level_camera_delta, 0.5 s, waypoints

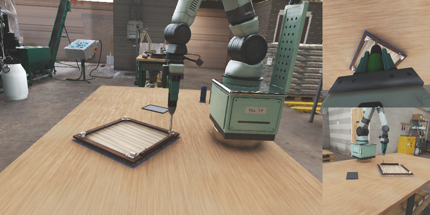R 56 200 818, 0 100 1, 11 1 -99, 35. Camera 396, 2 29 96, 100 -5 0

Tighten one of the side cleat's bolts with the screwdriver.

R500503500499500500490
